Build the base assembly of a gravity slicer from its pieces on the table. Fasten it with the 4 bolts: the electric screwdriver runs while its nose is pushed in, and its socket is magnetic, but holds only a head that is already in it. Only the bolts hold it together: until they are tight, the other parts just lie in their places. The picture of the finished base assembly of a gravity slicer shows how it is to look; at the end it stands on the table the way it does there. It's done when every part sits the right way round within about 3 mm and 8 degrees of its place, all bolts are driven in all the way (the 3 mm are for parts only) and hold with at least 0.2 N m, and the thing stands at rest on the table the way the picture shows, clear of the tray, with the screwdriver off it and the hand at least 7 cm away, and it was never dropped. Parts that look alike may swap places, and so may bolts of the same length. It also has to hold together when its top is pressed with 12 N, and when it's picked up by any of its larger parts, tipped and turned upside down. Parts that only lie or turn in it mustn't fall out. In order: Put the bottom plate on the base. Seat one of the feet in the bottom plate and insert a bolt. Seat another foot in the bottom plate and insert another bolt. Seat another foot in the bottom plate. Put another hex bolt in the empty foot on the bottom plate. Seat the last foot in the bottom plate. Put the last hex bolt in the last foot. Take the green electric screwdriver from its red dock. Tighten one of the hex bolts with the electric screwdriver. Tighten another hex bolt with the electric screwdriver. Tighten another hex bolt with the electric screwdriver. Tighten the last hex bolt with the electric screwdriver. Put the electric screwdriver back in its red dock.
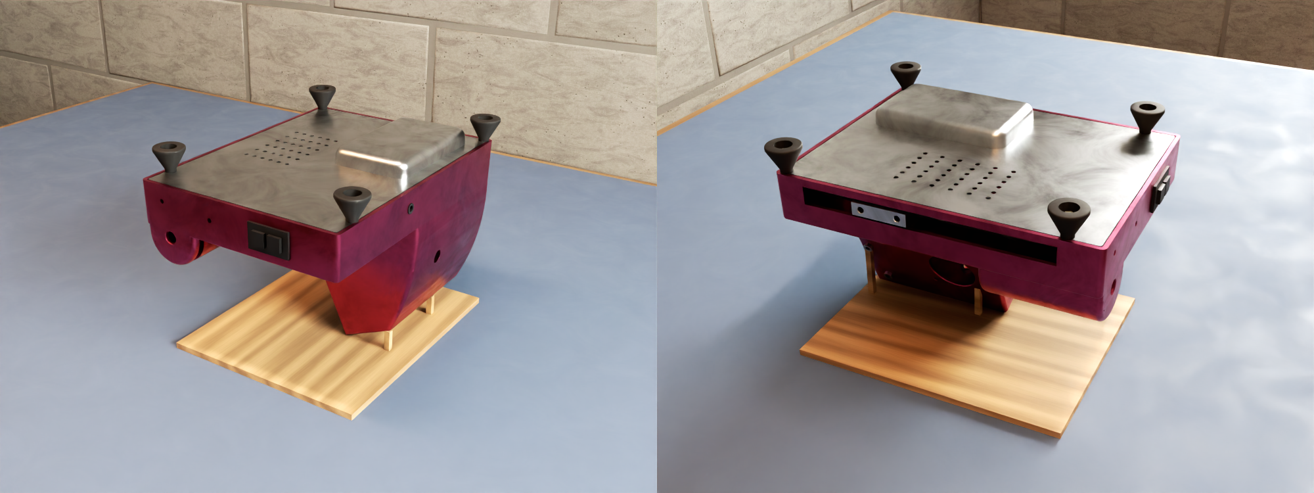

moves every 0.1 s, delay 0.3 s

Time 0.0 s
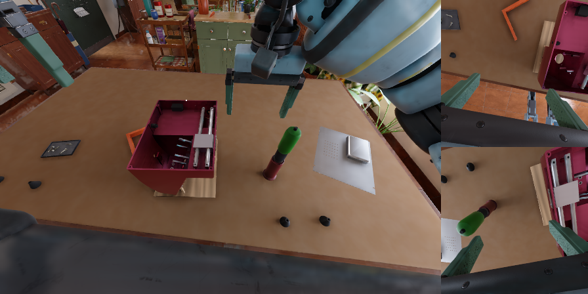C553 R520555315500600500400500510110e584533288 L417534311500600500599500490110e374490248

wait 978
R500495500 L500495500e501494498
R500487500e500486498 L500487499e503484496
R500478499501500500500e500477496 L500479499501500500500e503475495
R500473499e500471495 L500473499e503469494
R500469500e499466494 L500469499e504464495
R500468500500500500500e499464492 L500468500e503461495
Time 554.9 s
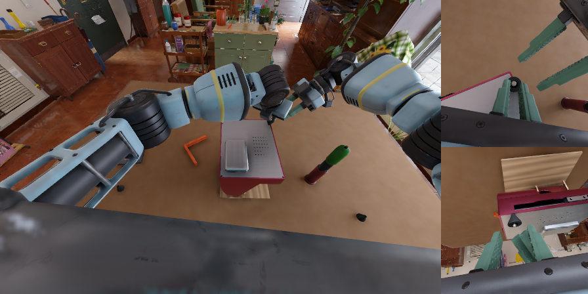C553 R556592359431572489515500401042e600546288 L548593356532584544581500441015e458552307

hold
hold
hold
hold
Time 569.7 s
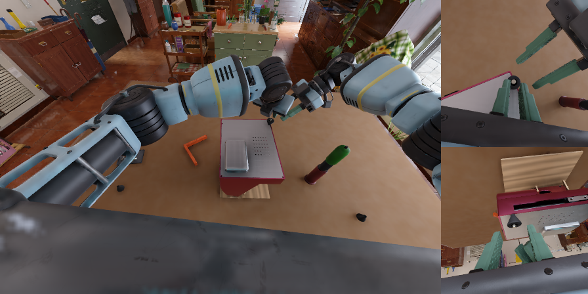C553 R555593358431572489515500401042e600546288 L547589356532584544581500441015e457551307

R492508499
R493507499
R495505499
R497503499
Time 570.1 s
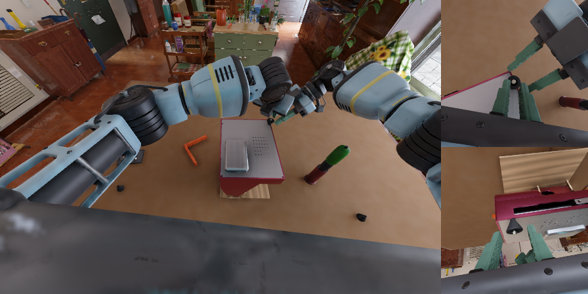C553 R551598358431572489515500401042e599549288 L547589355532584544581500441015e457551307

hold
R500501500
R500500500500500500497
hold
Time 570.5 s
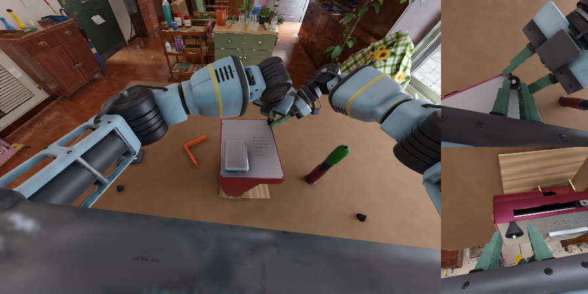C553 R548600357431572489515500401042e599550288 L547589355532584544581500441015e457551307

R500500500500500500497
hold
R500500500500500500497
hold
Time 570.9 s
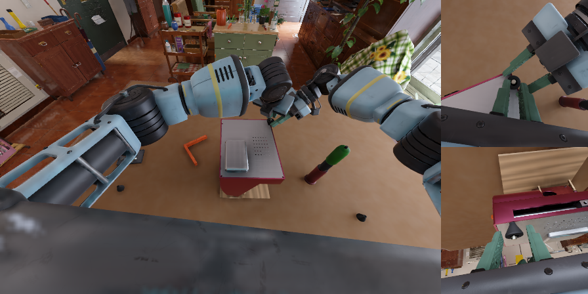C553 R548600357431572489515500401039e599550288 L547589355532584544581500441015e457551307

R500500500500500500497
hold
R500500500500500500497
hold
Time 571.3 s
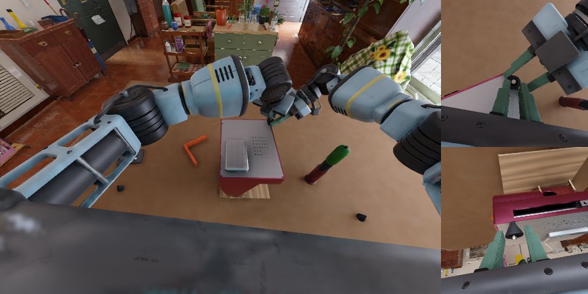C553 R548600357431572489515500401033e599550288 L547589355532584544581500441015e457551307

R500500500500500500497
hold
R500500500500500500497
hold
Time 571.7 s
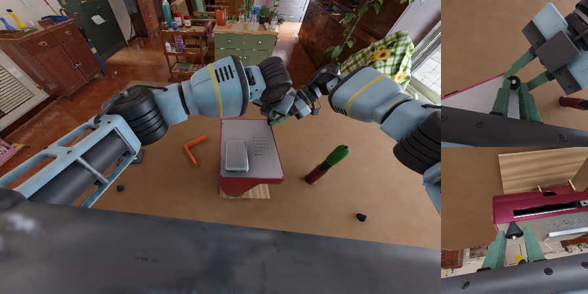C553 R548600357431572489515500401029e599550288 L547589355532584544581500441015e457551307

hold
hold
hold
hold
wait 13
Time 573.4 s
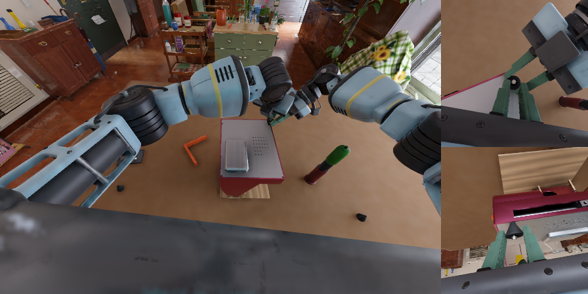C553 R548600357431572489515500401028e599550288 L547589355532584544581500441015e457551307

hold
hold
hold
hold
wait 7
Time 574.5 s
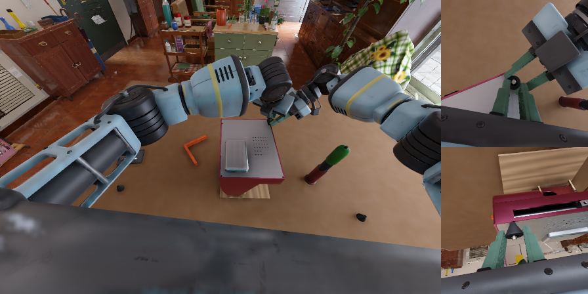C553 R548600357431572489515500401028e599550288 L547589355532584544581500441015e457551307

hold
hold
hold
hold
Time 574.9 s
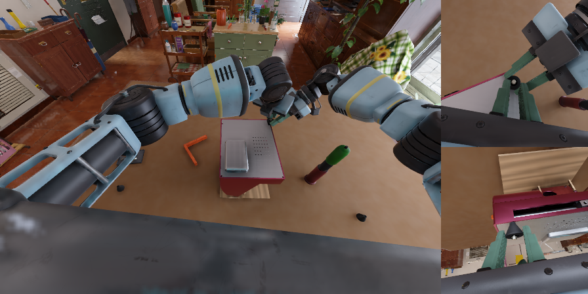C553 R548600357431572489515500401028e599550288 L547589355532584544581500441015e457551307

hold
hold
hold
hold
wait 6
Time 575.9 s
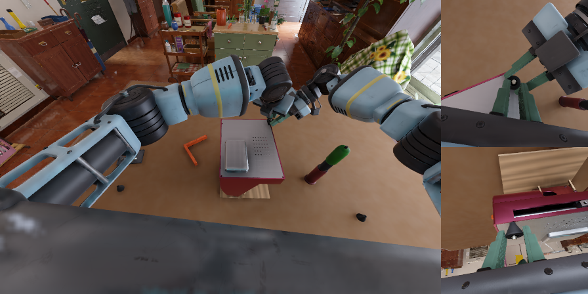C553 R548600357431572489515500401028e599550288 L547589355532584544581500441015e457551307

hold
hold
hold
hold
hold
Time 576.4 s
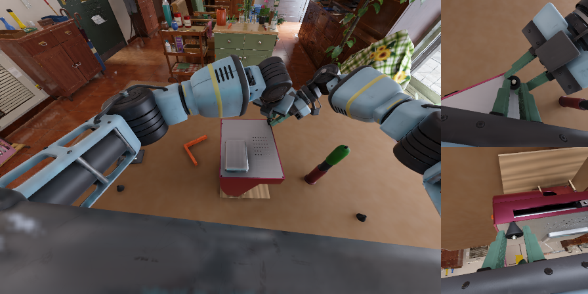C553 R548600357431572489515500401028e599550288 L547589355532584544581500441015e457551307

hold
hold
hold
hold
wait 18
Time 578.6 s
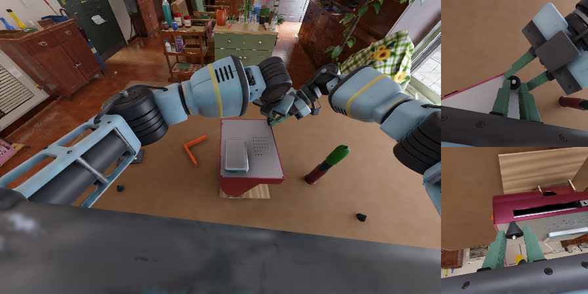C553 R548600357431572489515500401028e599550288 L547589355532584544581500441015e457551307

hold
R500499501
hold
hold
hold
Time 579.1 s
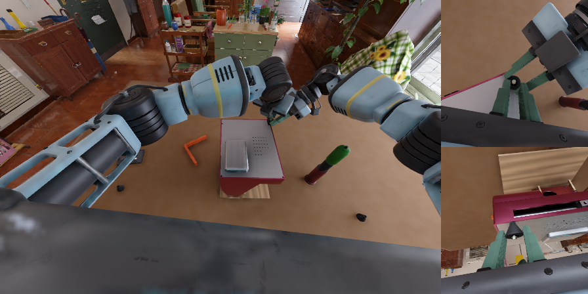C553 R548600357431572489515500401028e599550288 L547589355532584544581500441015e457551307

hold
hold
hold
hold
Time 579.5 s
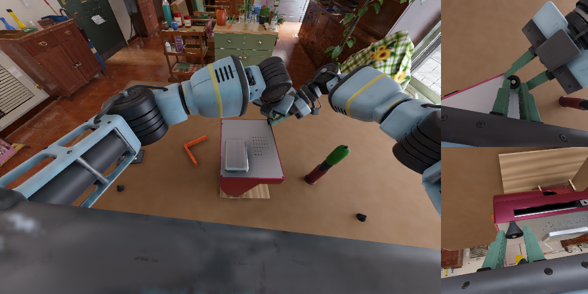C553 R548600358431572489515500401028e599550288 L547589355532584544581500441015e457551307

hold
hold
hold
hold
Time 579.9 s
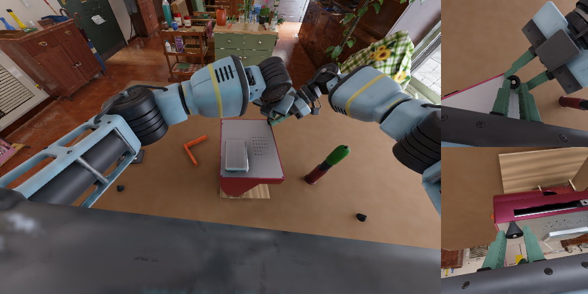C553 R548600358431572489515500401028e599550288 L547589355532584544581500441015e457551307

hold
hold
hold
hold
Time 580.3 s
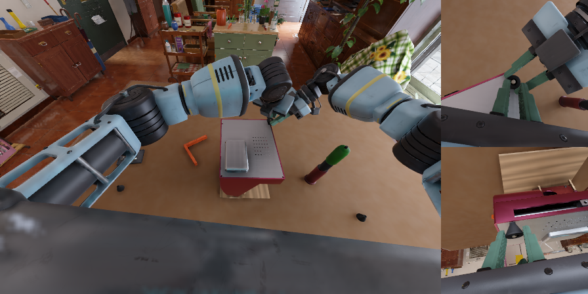C553 R548600358431572489515500401028e599550288 L547589355532584544581500441015e457551307

hold
hold
hold
hold
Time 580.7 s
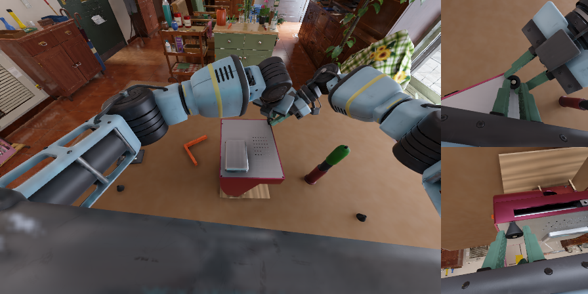C553 R548600358431572489515500401028e599550288 L547589355532584544581500441015e457551307

hold
hold
hold
hold
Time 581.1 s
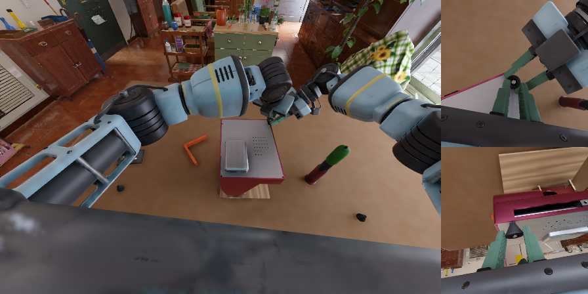C553 R548600358431572489515500401028e599550288 L547589355532584544581500441015e457551307

hold
hold
hold
hold
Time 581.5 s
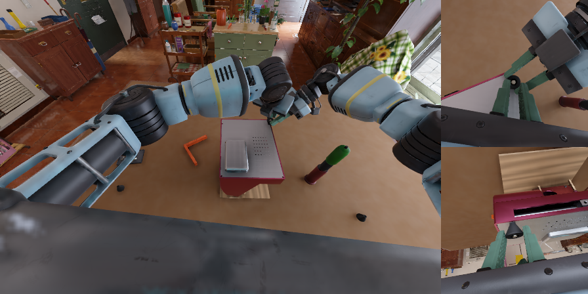C553 R548600358431572489515500401028e599550288 L547589355532584544581500441015e457551307

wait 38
R500500500500500500514
hold
hold
hold
R501499500
R503497500
R506493501
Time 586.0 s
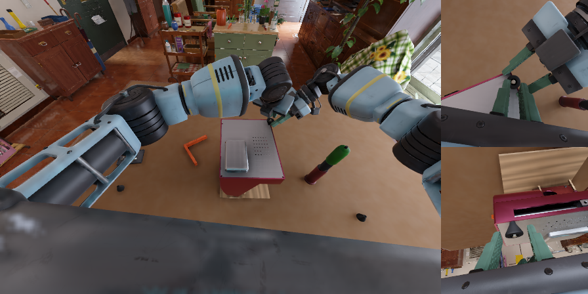C553 R548600358431572489515500401042e599550288 L547589355532584544581500441015e457551307

R510489502
R513486502
R514486502
R512488502
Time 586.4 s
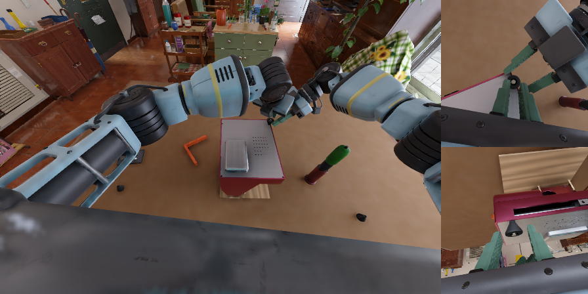C553 R550599358431572489515500401042e599549288 L547589355532584544581500441015e457551307

R508492501
R504496500
hold
R500499501
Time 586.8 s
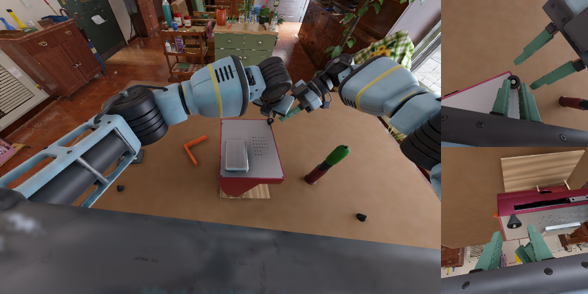C553 R555593359431572489515500401042e599546288 L547589356532584544581500441015e457551307

hold
hold
hold
hold
